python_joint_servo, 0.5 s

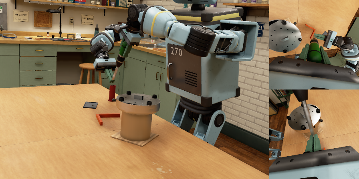R joints 88 54 -94 106 -59 43 -59, 429 -120 240, -1 77 -64, 100 1 0, 2. L joints 99 24 -74 100 -81 77 -103, 429 -21 395, 0 -49 -87, 0 -87 49, 35. Torso joints 506. Base. Camera 1149 1227 572, -52 -82 -24, -85 52 8
right.servo_j([1.543, 0.944, -1.649, 1.857, -1.022, 0.748, -1.028])
right.gripper.move(0.002)
left.servo_j([1.732, 0.417, -1.284, 1.748, -1.419, 1.344, -1.803])
left.gripper.move(0.035)
torso.move(0.506)
base.move(0.000, 0.000, 0.000)

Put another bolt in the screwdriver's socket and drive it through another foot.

right.servo_j([1.525, 0.950, -1.641, 1.853, -1.011, 0.746, -1.055])
right.gripper.move(0.018)
left.servo_j([1.726, 0.417, -1.285, 1.751, -1.422, 1.336, -1.803])
left.gripper.move(0.025)
